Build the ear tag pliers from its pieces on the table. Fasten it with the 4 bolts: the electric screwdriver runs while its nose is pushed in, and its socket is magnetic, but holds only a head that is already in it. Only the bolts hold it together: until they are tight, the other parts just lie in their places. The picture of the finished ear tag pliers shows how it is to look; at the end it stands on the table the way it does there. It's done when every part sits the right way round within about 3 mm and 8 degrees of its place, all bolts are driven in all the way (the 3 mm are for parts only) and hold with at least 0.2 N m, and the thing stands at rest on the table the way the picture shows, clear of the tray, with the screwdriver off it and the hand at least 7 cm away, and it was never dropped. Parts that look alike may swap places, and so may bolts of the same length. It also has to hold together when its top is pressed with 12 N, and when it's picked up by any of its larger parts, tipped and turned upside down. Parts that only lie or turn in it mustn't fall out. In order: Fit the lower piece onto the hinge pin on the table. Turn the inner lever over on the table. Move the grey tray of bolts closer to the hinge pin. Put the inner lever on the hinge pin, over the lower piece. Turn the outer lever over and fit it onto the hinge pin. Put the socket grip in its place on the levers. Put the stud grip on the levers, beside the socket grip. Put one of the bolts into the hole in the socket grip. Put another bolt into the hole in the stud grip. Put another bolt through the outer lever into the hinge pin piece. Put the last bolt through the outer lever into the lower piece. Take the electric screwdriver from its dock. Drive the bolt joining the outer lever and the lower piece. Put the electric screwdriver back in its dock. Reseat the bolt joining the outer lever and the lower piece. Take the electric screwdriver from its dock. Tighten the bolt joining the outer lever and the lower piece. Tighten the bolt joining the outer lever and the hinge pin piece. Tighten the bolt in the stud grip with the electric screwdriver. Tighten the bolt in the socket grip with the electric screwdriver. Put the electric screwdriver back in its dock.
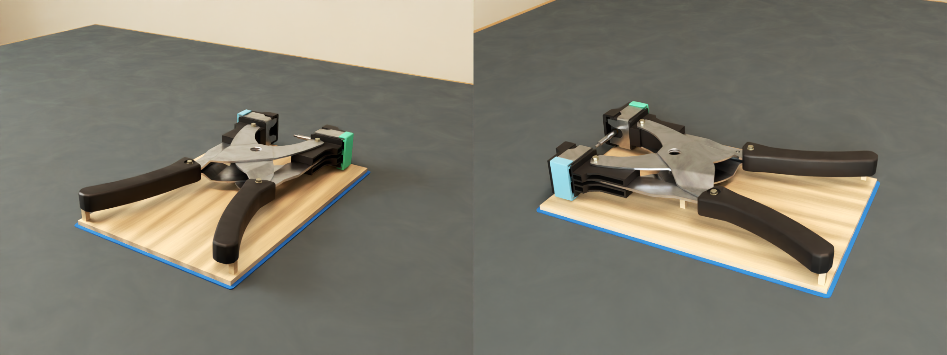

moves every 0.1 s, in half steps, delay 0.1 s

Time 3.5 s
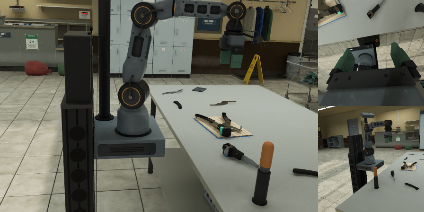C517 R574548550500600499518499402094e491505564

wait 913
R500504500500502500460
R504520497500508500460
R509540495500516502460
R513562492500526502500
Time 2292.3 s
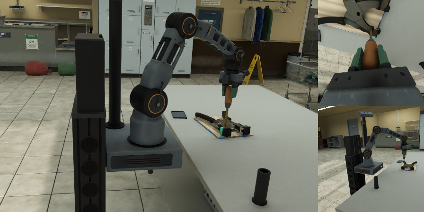C517 R590593607500600500569500428034e526512561

hold
hold
hold
hold
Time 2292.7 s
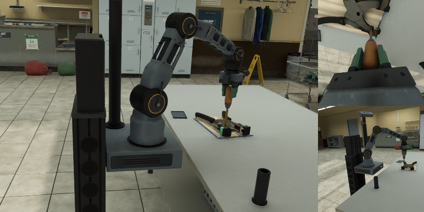C517 R590593607500600500569500428034e526512561

hold
hold
hold
hold
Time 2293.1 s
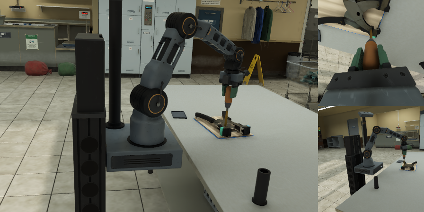C517 R590593607500600500569500428034e526512561

hold
hold
hold
hold
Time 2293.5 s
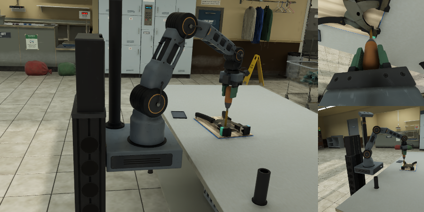C517 R590593607500600500569500428034e526512561

hold
hold
hold
hold
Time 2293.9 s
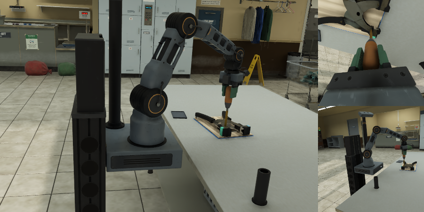C517 R590593607500600500569500428034e526512561

hold
hold
hold
hold
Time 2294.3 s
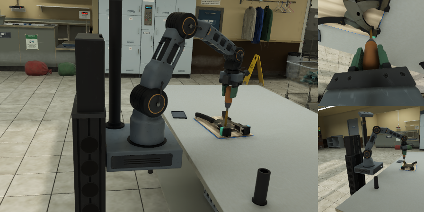C517 R590593607500600500569500428034e526512561

hold
hold
hold
hold
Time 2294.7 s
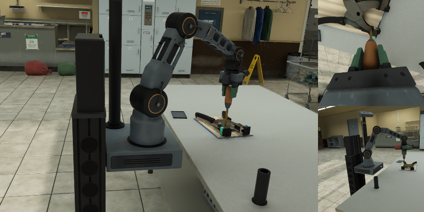C517 R590593607500600500569500428034e526512561

hold
hold
hold
hold
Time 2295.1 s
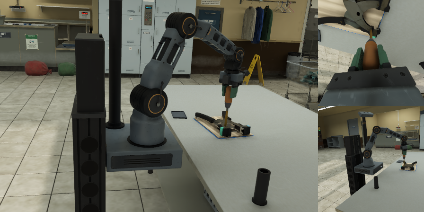C517 R590593607500600500569500428034e526512561

hold
hold
hold
hold
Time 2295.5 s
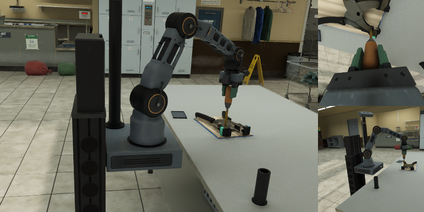C517 R590593607500600500569500428034e526512561

hold
hold
hold
hold
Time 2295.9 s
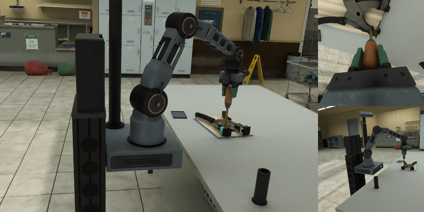C517 R590593607500600500569500428034e526512561

hold
hold
hold
hold
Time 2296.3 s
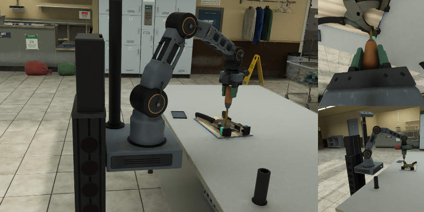C517 R590593607500600500569500428034e526512561

hold
hold
hold
hold
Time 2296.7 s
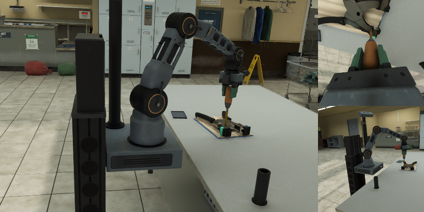C517 R590593607500600500569500428034e526512561

hold
hold
hold
hold
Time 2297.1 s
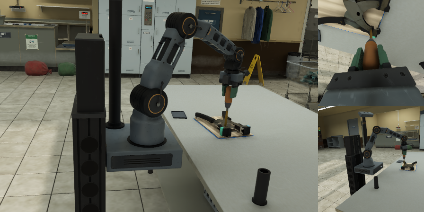C517 R590593607500600500569500428034e526512561

hold
hold
hold
hold
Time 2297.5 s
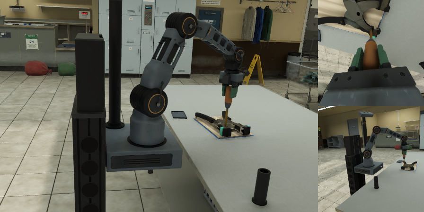C517 R590593607500600500569500428034e526512561

hold
hold
hold
hold
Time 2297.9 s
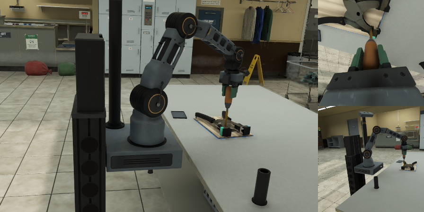C517 R590593607500600500569500428034e526512561

hold
hold
hold
hold
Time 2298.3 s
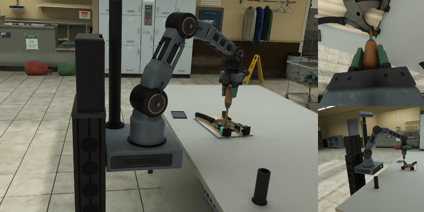C517 R590593607500600500569500428034e526512561

hold
hold
hold
hold
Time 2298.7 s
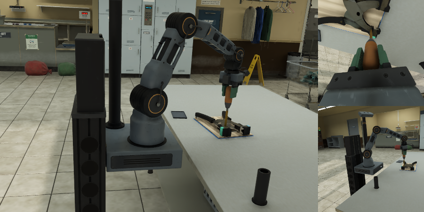C517 R590593607500600500569500428034e526512561

hold
hold
hold
hold
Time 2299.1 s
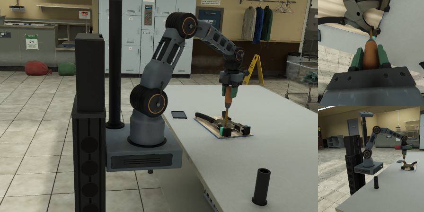C517 R590593607500600500569500428034e526512561

hold
hold
hold
hold
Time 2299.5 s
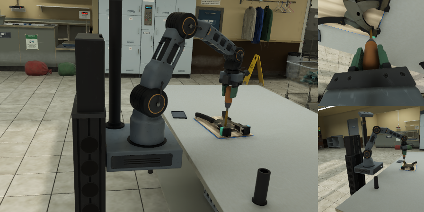C517 R590593607500600500569500428034e526512561

hold
hold
hold
hold
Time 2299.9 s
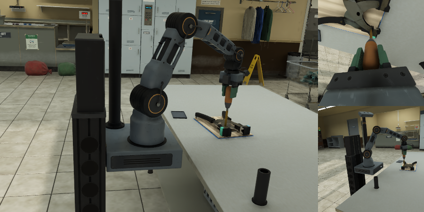C517 R590593607500600500569500428034e526512561

hold
hold
hold
hold
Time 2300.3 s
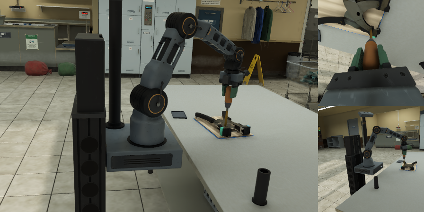C517 R590593607500600500569500428034e526512561

hold
hold
hold
hold
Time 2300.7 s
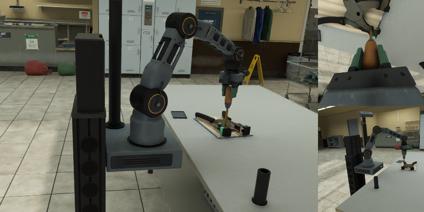C517 R590593607500600500569500428034e526512561

hold
hold
hold
hold
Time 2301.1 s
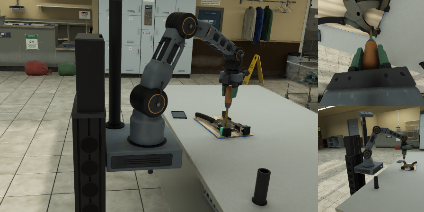C517 R590593607500600500569500428034e526512561

hold
hold
hold
hold
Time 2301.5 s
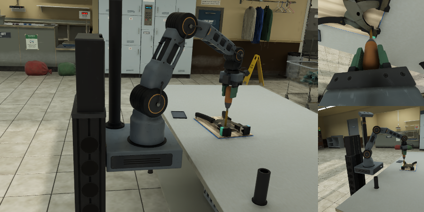C517 R590593607500600500569500428034e526512561

hold
hold
hold
hold
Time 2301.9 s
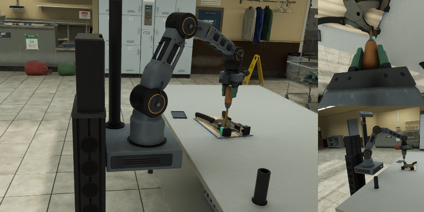C517 R590593607500600500569500428034e526512561

hold
hold
hold
hold
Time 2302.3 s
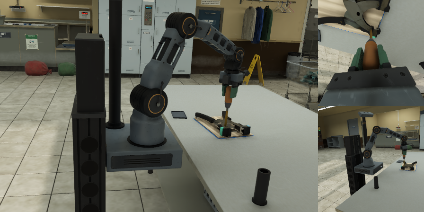C517 R590593607500600500569500428034e526512561

hold
hold
hold
hold
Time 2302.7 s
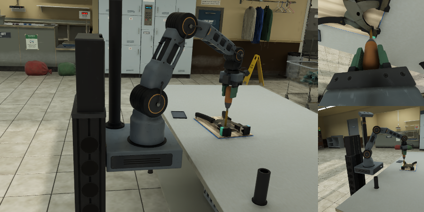C517 R590593607500600500569500428034e526512561

hold
hold
hold
hold
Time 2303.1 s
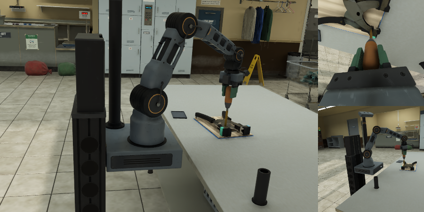C517 R590593607500600500569500428034e526512561

hold
hold
hold
hold
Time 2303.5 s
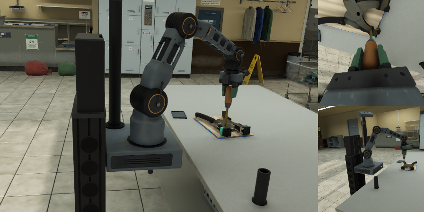C517 R590593607500600500569500428034e526512561

hold
hold
hold
hold
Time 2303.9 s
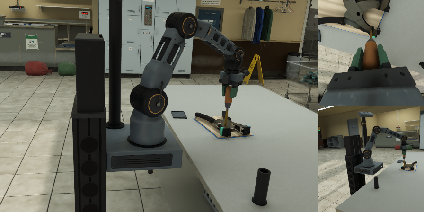C517 R590593607500600500569500428034e526512561

hold
hold
hold
hold
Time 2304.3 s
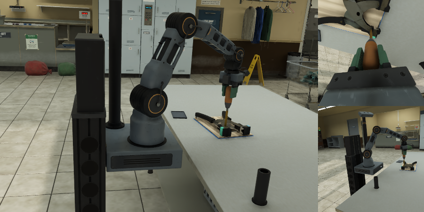C517 R590593607500600500569500428034e526512561

hold
hold
hold
hold
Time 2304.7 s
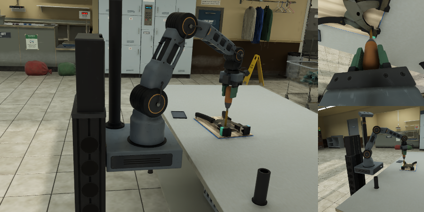C517 R590593607500600500569500428034e526512561

hold
hold
hold
hold
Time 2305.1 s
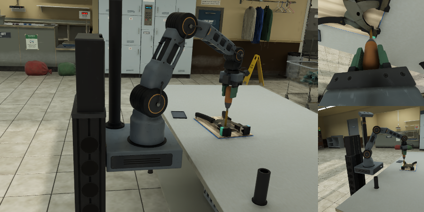C517 R590593607500600500569500428034e526512561

hold
R500500500
R502500500
hold
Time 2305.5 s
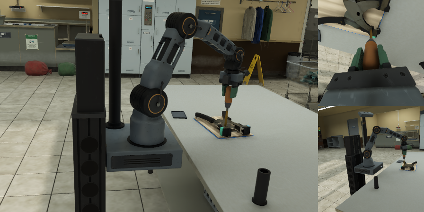C517 R590593607500600500569500428034e526512561

hold
hold
hold
hold
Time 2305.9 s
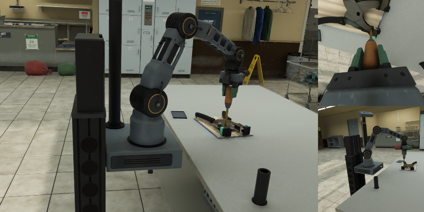C517 R591593607500600500569501428034e526512561

hold
hold
hold
hold
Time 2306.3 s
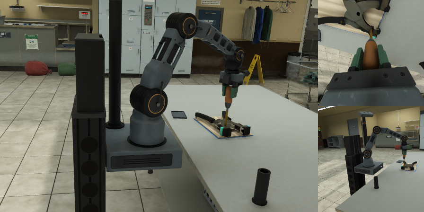C517 R591593607500600500569500428034e526512561

hold
hold
hold
hold
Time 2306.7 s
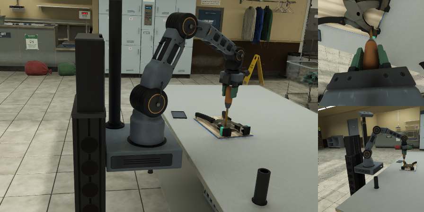C517 R591593607500600500569500428034e526512561

hold
hold
hold
hold
